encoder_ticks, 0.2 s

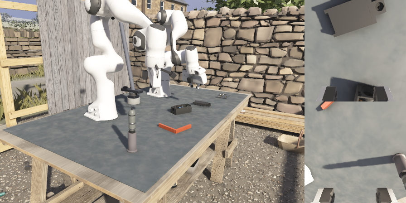R joints -14 -10 -1 139 4 61 -60, 475 -469 262, -14 11 -98, 65 -74 -17, 46. L joints 60 -1 -29 148 -23 38 -57, 435 158 160, 7 24 -97, 96 -30 0, 40. Camera 1057 -1378 490, -52 81 -27, 84 54 2
1885,1938,2032,3627,2097,2741,1371,46,2733,2036,1719,3736,1782,2484,1402,40

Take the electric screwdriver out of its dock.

1847,1966,2021,3576,2049,2773,1524,46,2683,2004,1683,3767,1766,2471,1358,40
